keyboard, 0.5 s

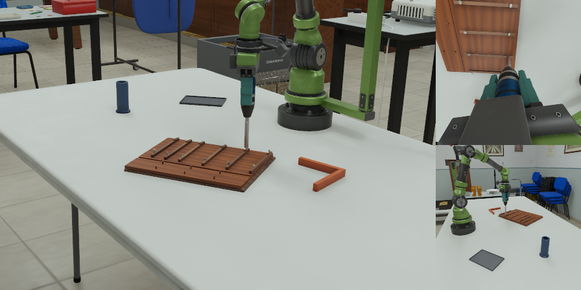R 83 433 1596, 0 100 0, 16 0 99, 38. Camera 598, 1 33 94, 100 -2 0

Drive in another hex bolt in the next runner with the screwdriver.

> a1 f2 x38
